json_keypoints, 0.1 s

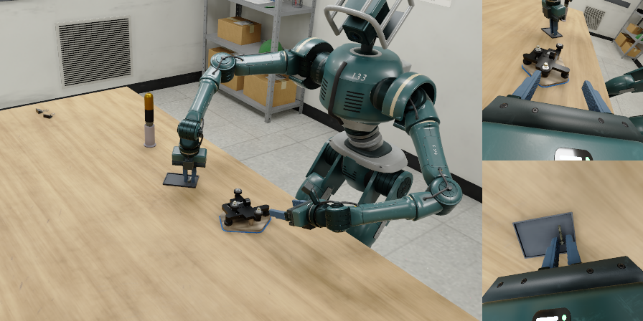R 531 -258 22, -13 -16 -98, -76 65 0, 15. L 463 141 98, 0 -93 -37, -100 0 0, 80. Base. Camera 1401 1041 948, -57 -67 -48, -78 62 6
{"right": {"points": [546.6, -238.4, 139.5, 544.2, -269.0, 22.2, 517.6, -246.5, 22.1]}, "left": {"points": [462.3, 251.9, 143.0, 412.4, 140.4, 98.3, 512.8, 140.7, 98.1]}, "base": [0.0, 0.0, 0.000]}

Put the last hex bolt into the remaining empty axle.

{"left": {"points": [462.3, 251.7, 143.1, 412.3, 140.2, 98.4, 512.8, 140.6, 98.2]}, "base": [-0.1, -0.1, 0.000]}
